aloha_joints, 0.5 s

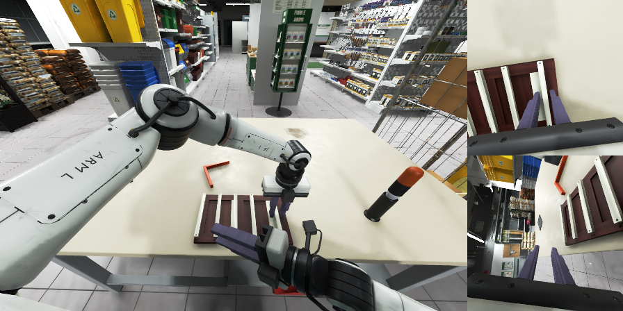R joints 41 40 -77 130 -144 25 106, 323 109 128, 21 93 -29, -11 -28 -95, 30. L joints 101 -6 -125 67 -63 62 78, 494 -37 25, 0 0 -100, 26 -97 0, 26. Torso joints 303. Base. Head 16 38. Camera 153 24 525, 76 22 -61, 28 -96 0
[1.762, -0.098, -2.184, 1.172, -1.106, 1.090, 1.359, 0.20, 0.711, 0.704, -1.343, 2.271, -2.515, 0.428, 1.849, 0.24, 0.303, 0.000, 0.000, 0.000, 0.279, 0.662]

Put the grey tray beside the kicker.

[1.825, -0.038, -2.171, 1.251, -1.098, 1.105, 1.375, 0.51, 0.711, 0.703, -1.343, 2.270, -2.515, 0.429, 1.849, 0.24, 0.303, 0.000, 0.000, 0.000, 0.279, 0.662]
